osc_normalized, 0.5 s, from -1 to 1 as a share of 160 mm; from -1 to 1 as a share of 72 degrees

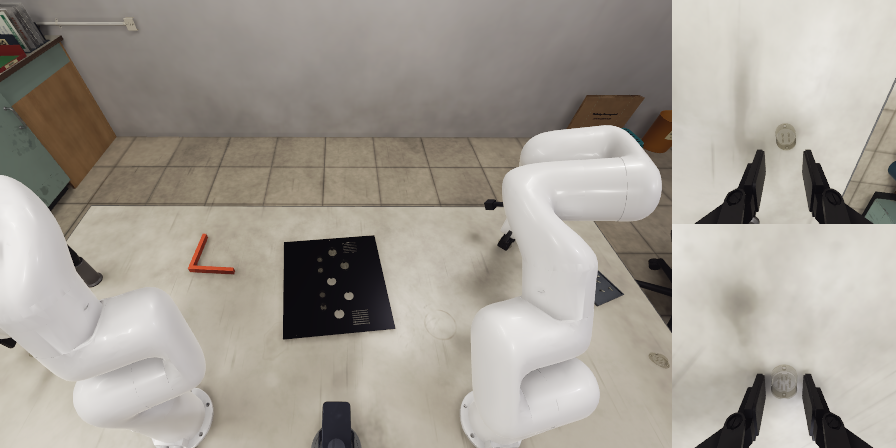R 542 -527 29, -1 0 -100, 70 -71 -1, 39. L 214 739 68, 0 0 -100, -16 99 0, 39. Camera -82 0 806, 66 0 -75, 0 -100 0

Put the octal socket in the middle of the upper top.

[-0.001, 0.000, 0.003, 0.001, -0.006, 0.000, 0.67, 0.000, 0.000, 0.000, 0.000, 0.000, 0.000, 0.13]
